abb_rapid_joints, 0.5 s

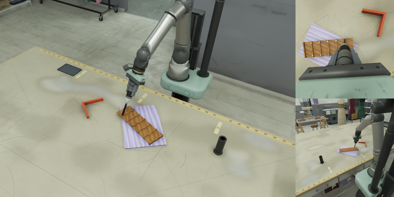R joints -11 10 -23 119 0 30 10, 519 -103 165, 35 -14 -93, -37 -93 0, 36. Torso joints 406. Base. Camera 1444 443 1030, -69 -33 -65, -47 88 5
MoveAbsJ [-11.0,10.3,-23.4,118.8,0.5,29.7,10.4], vmax, fine, tool0;
g_MoveTo 36.2;
Set_torso [406.1];
Set_base [0.0,0.0,0.0];

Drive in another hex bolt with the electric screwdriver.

MoveAbsJ [-11.1,9.4,-23.4,116.6,0.2,35.1,11.0], vmax, fine, tool0;
g_MoveTo 0.2;
